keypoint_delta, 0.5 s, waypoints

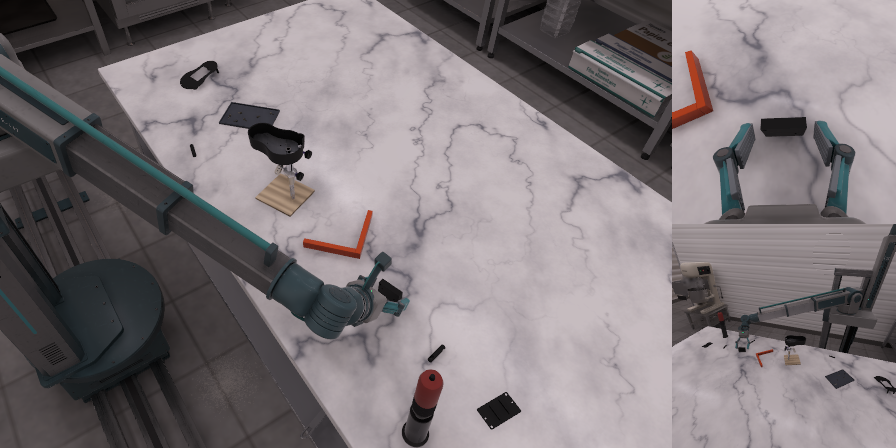R 103 943 618, 50 64 58, 76 0 -65, 72. Base. Camera 972, 0 76 65, 100 0 0

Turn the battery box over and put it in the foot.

R551453560415582394409582401
